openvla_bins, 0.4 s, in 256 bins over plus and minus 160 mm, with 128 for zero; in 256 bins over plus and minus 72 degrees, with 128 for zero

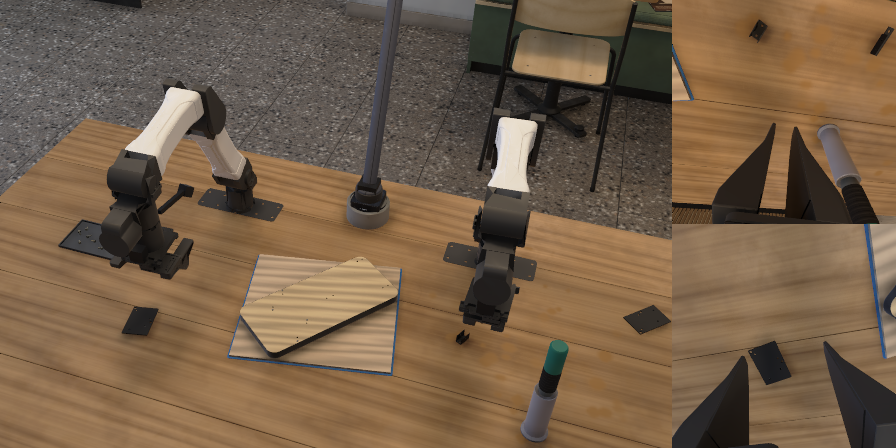R -332 71 1517, 2 73 68, 96 19 -23, 75. L 273 168 1368, -1 83 56, 94 20 -28, 18. Camera 1150, 1 -77 -64

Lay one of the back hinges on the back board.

128 128 128 128 128 128 255 175 124 138 120 133 130 60
